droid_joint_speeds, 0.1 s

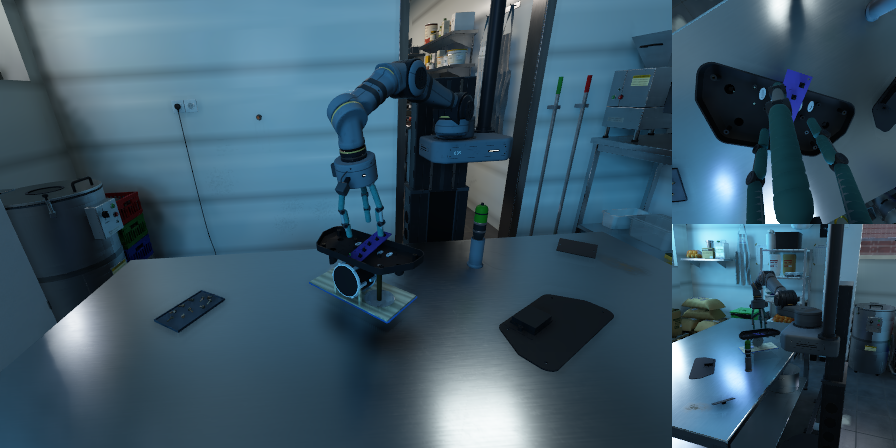R joints 27 22 64 52 -27 90 92, 491 -398 177, -14 15 -98, -22 96 18, 80. Torso joints 827. Base. Camera 1286 -502 512, -93 3 -37, 5 100 -5

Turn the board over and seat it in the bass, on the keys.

[0.05, -0.05, 0.05, -0.08, -0.01, 0.05, -0.03, 0.37, 0.000, 0.000, -0.032, 0.00]
